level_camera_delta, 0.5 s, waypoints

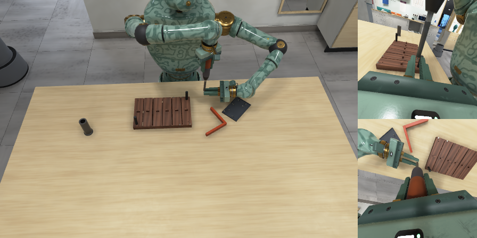R 120 891 925, -1 100 0, -85 -1 -52, 34. L 128 1063 924, -99 9 6, 6 0 100, 12. Base. Camera 1190, -1 82 58, 100 1 0

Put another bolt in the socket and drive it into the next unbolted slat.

R497495498500500500466 L500499500500500500509 B500500500
